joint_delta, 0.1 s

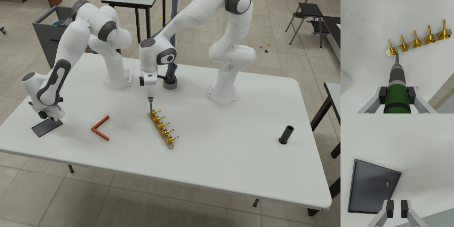R joints 28 35 -52 132 61 43 -59, 505 -575 66, 5 15 -99, 20 97 15, 12. L joints 1 -2 55 137 2 44 -17, 337 -49 229, 0 0 -100, 95 32 0, 31. Camera 1295 226 1075, -69 -12 -72, -19 98 2

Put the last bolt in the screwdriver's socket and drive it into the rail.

R471542535484540460445500 L501499500499501501500469
